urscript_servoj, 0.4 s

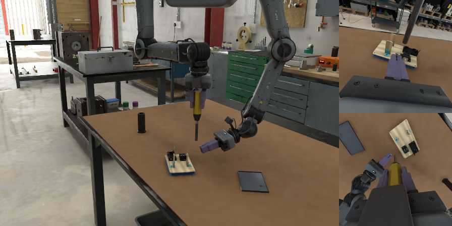R joints -1 3 -59 101 7 -98 46, 242 69 257, 0 0 -100, 12 -99 0, 32. L joints -4 24 -72 49 27 42 -150, 231 99 70, 58 -75 -31, -78 -62 3, 2. Torso joints 706. Base. Camera 1417 395 594, -89 -34 -29, -36 93 1
servoj([-0.0176, 0.0521, -1.0301, 1.7600, 0.1172, -1.7051, 0.8045]) # right
rq_move(168) # right
servoj([-0.0715, 0.4138, -1.2625, 0.8469, 0.4626, 0.7274, -2.6095]) # left
rq_move(251) # left
set_torso([0.706])
set_base([0.000, 0.000, 0.0000])

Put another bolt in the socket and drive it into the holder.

servoj([-0.0051, 0.0364, -1.0629, 1.7444, 0.1234, -1.7095, 0.8307]) # right
rq_move(255) # right
servoj([-0.0819, 0.4129, -1.2674, 0.8627, 0.4969, 0.7494, -2.6370]) # left
rq_move(255) # left
set_base([0.000, 0.000, -0.0001])
